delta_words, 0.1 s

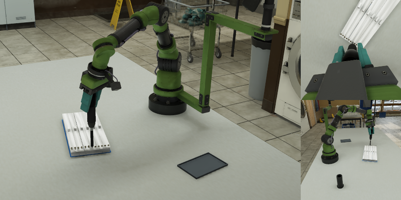R -188 591 1311, -25 96 15, 50 0 87, 36. Camera 1538, 1 40 92, 100 -3 0

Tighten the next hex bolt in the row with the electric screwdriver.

R down 3 away 1 tipaway 0 close 36
